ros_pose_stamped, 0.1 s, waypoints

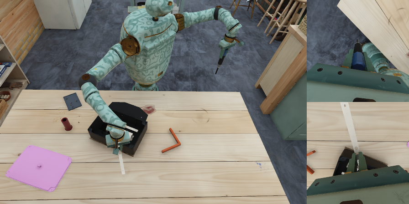R 403 -604 158, -1 -3 -100, -52 -86 3, 7. L 445 312 318, 0 0 -100, -26 -97 0, 27. Base. Camera 823 -846 1083, -42 50 -76, 73 68 4
right_pose: {position: {x: 0.4032, y: -0.6044, z: 0.1576}, orientation: {x: 0.963, y: -0.268, z: -0.002, w: 0.017}}
right_gripper: {position: 0.0067}
left_pose: {position: {x: 0.4455, y: 0.3117, z: 0.3184}, orientation: {x: -0.992, y: 0.129, z: -0.001, w: 0.000}}
left_gripper: {position: 0.0272}
base: {forward: 0.0000, left: 0.0000, turn_left: 0.000}

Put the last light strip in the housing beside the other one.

right_pose: {position: {x: 0.4015, y: -0.6071, z: 0.1578}, orientation: {x: 0.964, y: -0.267, z: 0.000, w: 0.013}}
right_gripper: {position: 0.0000}
left_pose: {position: {x: 0.4442, y: 0.3096, z: 0.3201}, orientation: {x: -0.992, y: 0.128, z: -0.002, w: 0.002}}
left_gripper: {position: 0.0004}
base: {forward: -0.0119, left: -0.0144, turn_left: -0.028}
